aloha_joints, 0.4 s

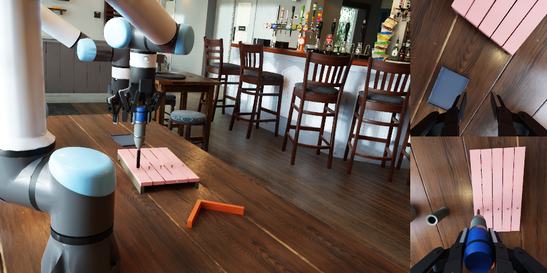R joints 38 -3 114 112 90 -42, 329 -35 970, 1 1 -100, 98 -17 1, 35. L joints 1 -15 137 121 90 120, 380 279 890, 0 0 -100, -87 -49 0, 43. Camera -118 -1096 1239, 52 81 -27, 85 -52 10
[0.021, -0.267, 2.383, 2.114, 1.570, 2.103, 0.50, 0.671, -0.050, 1.986, 1.955, 1.570, -0.725, 0.41]

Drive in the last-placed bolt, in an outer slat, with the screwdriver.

[0.021, -0.267, 2.383, 2.114, 1.570, 2.103, 0.50, 0.670, -0.047, 1.999, 1.973, 1.569, -0.726, 0.00]
